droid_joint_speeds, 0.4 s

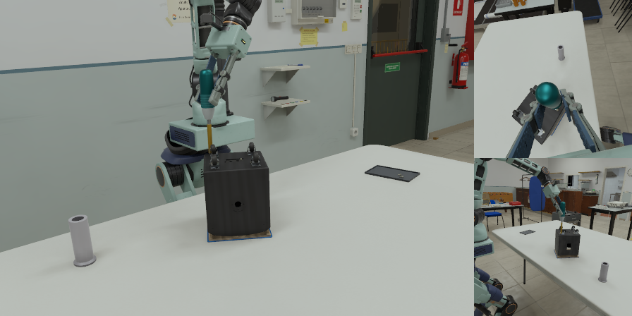R joints 39 11 25 100 138 -58 -100, 492 -283 1085, 15 -56 -82, -97 -26 0, 35. Torso joints 279. Base. Camera 1351 -810 1216, -79 55 -28, 59 81 -5

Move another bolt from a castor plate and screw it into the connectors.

[0.00, 0.00, 0.00, 0.01, 0.00, 0.00, 0.01, 0.82, 0.000, 0.000, 0.000, 0.000]
